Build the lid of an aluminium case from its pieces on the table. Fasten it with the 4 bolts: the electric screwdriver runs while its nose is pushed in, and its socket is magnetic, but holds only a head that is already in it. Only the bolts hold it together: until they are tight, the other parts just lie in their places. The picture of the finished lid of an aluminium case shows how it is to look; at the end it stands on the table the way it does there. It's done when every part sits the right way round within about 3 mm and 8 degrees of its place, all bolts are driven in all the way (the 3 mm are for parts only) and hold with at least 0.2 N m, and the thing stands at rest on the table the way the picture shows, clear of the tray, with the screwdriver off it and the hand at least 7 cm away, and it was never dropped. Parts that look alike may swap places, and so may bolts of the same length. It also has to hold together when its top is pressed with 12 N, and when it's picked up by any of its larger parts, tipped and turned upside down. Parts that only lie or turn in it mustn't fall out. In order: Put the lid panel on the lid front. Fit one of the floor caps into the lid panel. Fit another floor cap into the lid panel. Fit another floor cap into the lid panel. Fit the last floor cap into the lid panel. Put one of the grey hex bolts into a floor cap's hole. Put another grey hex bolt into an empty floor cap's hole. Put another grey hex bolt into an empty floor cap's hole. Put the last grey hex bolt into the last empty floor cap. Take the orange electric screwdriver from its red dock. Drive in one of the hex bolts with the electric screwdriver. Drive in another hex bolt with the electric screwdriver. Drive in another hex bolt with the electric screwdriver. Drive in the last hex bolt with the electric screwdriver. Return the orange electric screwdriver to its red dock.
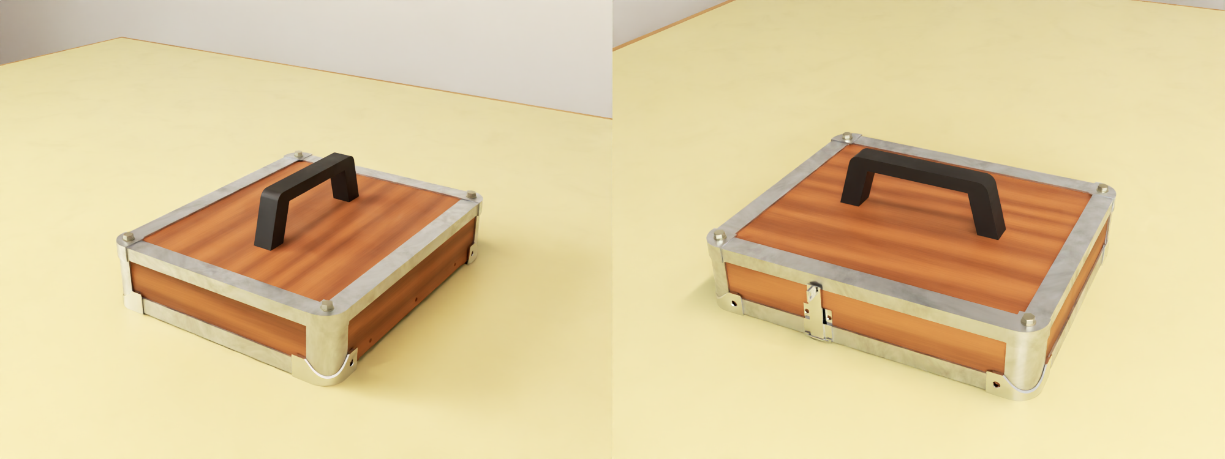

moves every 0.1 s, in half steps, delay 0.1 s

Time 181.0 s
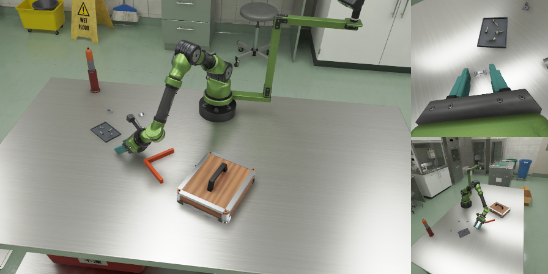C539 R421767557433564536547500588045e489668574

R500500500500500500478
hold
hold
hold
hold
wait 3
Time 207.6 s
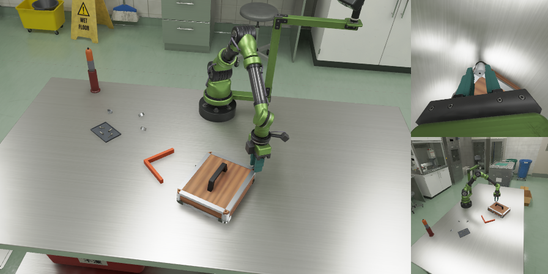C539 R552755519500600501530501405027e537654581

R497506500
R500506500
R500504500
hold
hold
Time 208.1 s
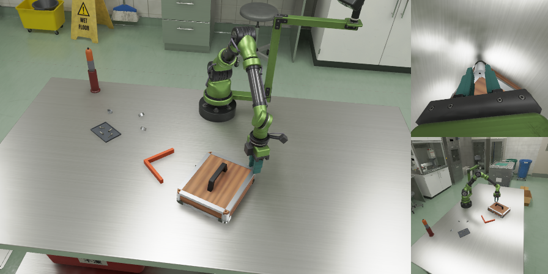C539 R552756519500600501530501404027e537655581

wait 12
R497504500
hold
hold
hold
hold
hold
hold
hold
hold
hold
hold
R497504500501500502514
R497504500501500502508
hold
hold
hold
R502500499
R503494500
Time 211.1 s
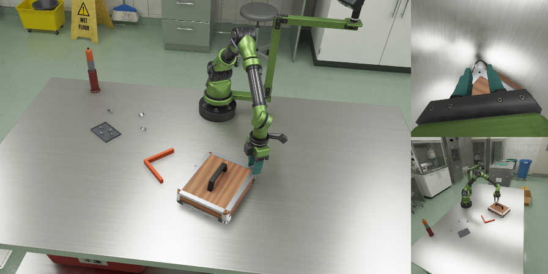C539 R551756519500600501530501404035e537655580

R504486502
R506482500
R506482500
R504484502
R504490502
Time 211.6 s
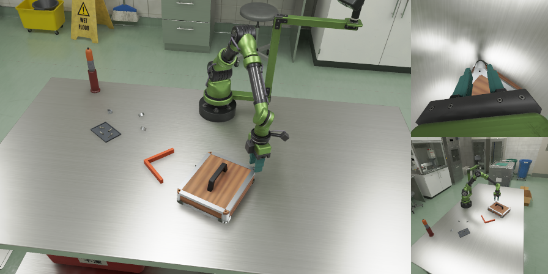C539 R553753519499600502530502405035e537654582

hold
hold
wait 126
R497498500500502500505
R486494502500506500500
R473488505498512501500
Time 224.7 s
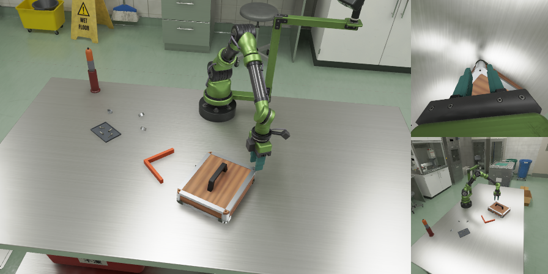C539 R552751519499600502529502404035e537653582

R454478508496518501500
R438470511496524501500
R425464515496532501500
R416462520494536502500
R413462525494538502500
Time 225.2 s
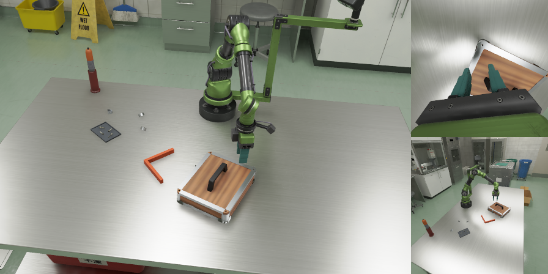C539 R537744522498600498506498400040e532648589

R414464529494538502500
R411468532494540502500
R411474535493542501500
R411482538493544501500
R412488542493546501500
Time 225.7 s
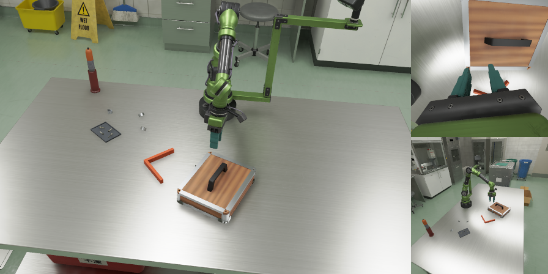C539 R512735531496600492468491406040e525642602

R413494546492546499500
R417498548490548498500
R420498554490550498500
R419498557490550498500
R418500558489550499500
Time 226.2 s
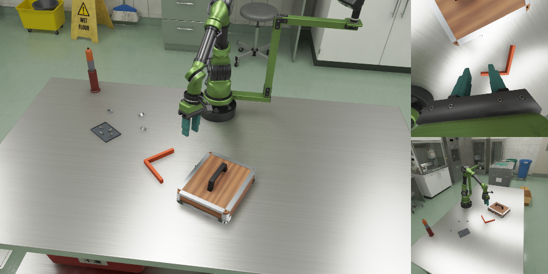C539 R489734544492599486429485431040e519639614

R419500559489552496500
R422502563488552495500
R424504566488552495500
R430508569486552493500
R433516566486552493500
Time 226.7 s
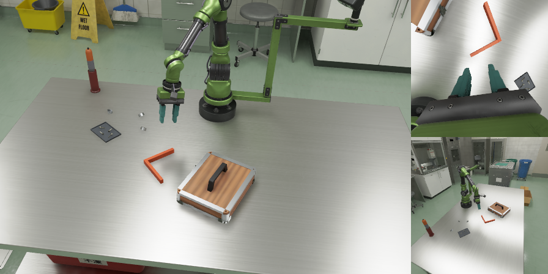C539 R468734561488597479405483475040e516638624

R435528562488548492500
R440542560488544492500
R448554559489542494500
R453564556489540494500
R456570554489536494500
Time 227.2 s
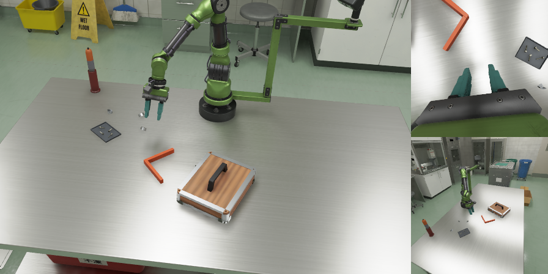C539 R452745578485595473402491519040e514638619

R460570551489534494500
R466564546490528495500
R473554536493522495500
R481538524495516497500
R488522513496510498500
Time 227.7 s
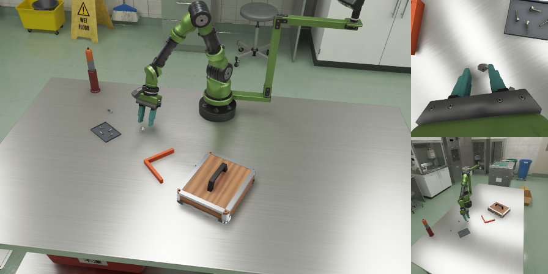C539 R442763591484594470411499545040e498645603

hold
R498502501
R500500500
hold
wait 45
R502504499
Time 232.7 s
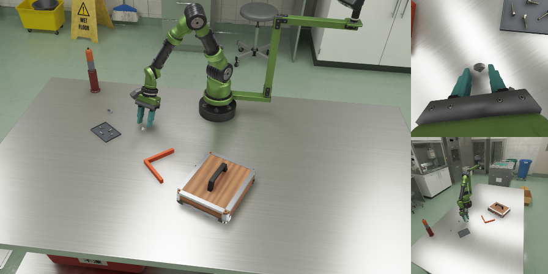C539 R441764592483594469412500548040e494647602

R500508497
R499512498
R499514498
R500514497
R502510499
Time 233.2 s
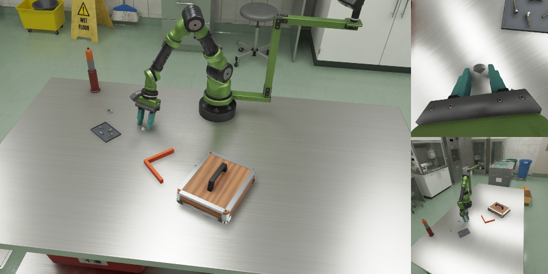C539 R441767591483594469412500548040e492648601

R500506500
hold
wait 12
R500502500
hold
R500504500
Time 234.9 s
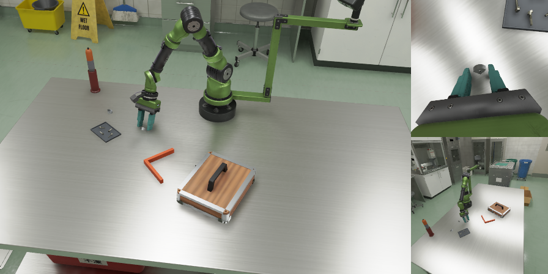C539 R441768591483594469412500548040e491649600

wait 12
R500502500
hold
R500502500501500502482
hold
hold
hold
R496502501500500500500
hold
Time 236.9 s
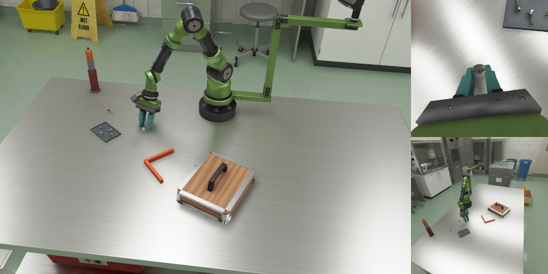C539 R442768591483594469412500548027e492648600

hold
R498502501501500502494
hold
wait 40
R500500500
R500494500
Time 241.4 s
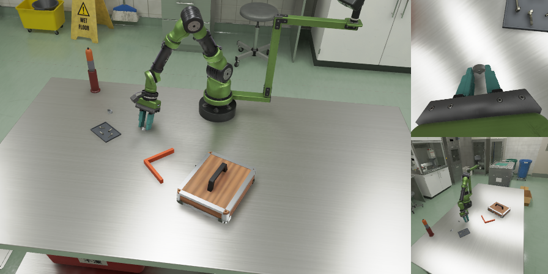C539 R441768591483594469412500548027e491649600

R502486496500496500500
R506474489503486503500
R511464482504476507500
R519458476505464509500
R523456469506454510500
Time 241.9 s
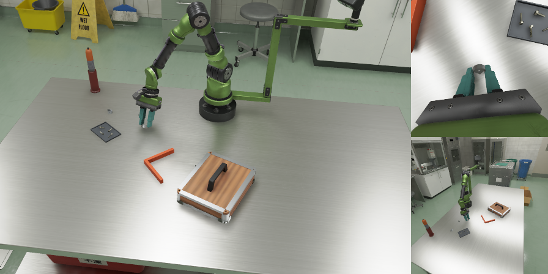C539 R443762589483594469407495536027e497645603

R528458465509448513500
R531460463507446515500
R531464463507444515500
R530470464507444515500
R530474464506444513500
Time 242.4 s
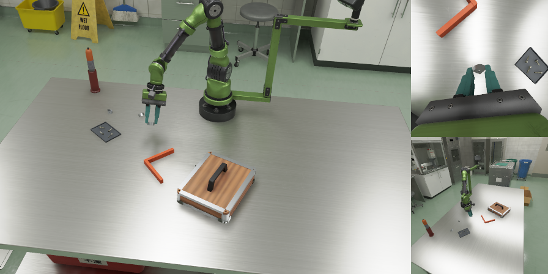C539 R451751579486594469403481485027e509640612

R534480466506444513500
R535486467506444513500
R535490467505444515500
R532496467505444515500
R533502468505442515500
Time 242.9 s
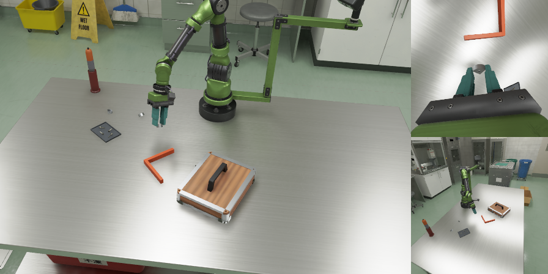C539 R460747569490594468428471437027e513639617

R532502467505442515500
R533500468503444516500
R536500469502444514500
R538500470502444514500
R535500470503444516500
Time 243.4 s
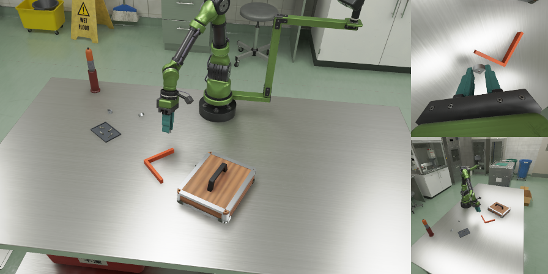C539 R470747561495594468476467409027e514639617

R535500470503444516500
R536500471502444514500
R536500471501444513500
R539498472499444514500
R540498473500444516500
